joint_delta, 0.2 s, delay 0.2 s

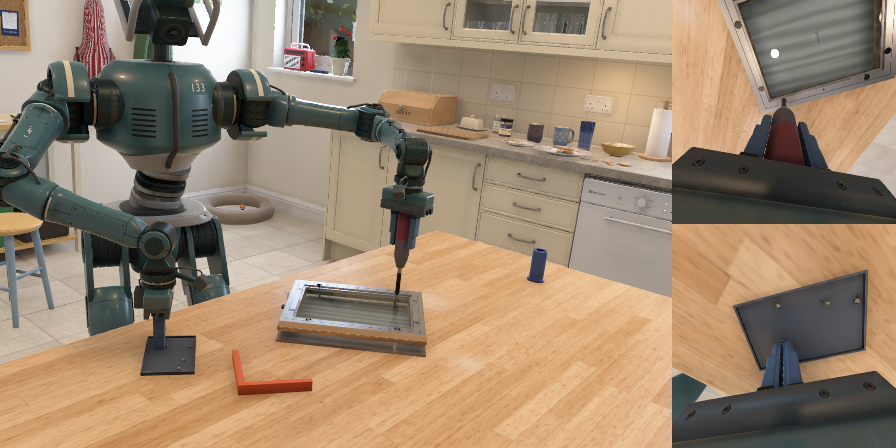R joints 68 28 -96 87 -109 73 -8, 457 -110 15, 0 1 -100, 95 -32 -1, 2. L joints 75 71 -79 89 86 -87 -45, 457 444 174, 0 -1 -100, -89 -46 1, 35. Torso joints 413. Base. Camera 1623 -395 614, -84 47 -28, 47 88 7

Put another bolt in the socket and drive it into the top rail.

R513512511527509508507498 L499500500502497502502466
